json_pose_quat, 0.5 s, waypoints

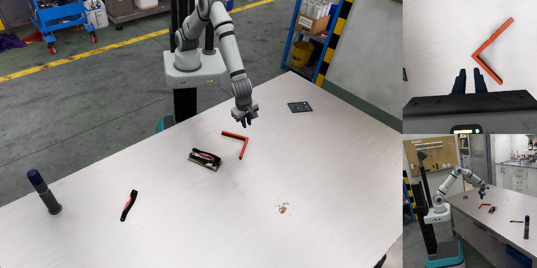R 601 201 110, -10 24 -97, 31 -92 -26, 15. Base. Camera 1509 -167 979, -70 13 -70, 16 99 2
{"arm": {"position": [0.601, 0.201, 0.110], "rotation": [0.129, -0.978, -0.161, 0.030], "gripper": 0.015}, "base": [0.000, 0.000, 0.000]}

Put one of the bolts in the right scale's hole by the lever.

{"arm": {"position": [0.514, 0.367, 0.113], "rotation": [0.199, -0.961, 0.115, 0.157]}}
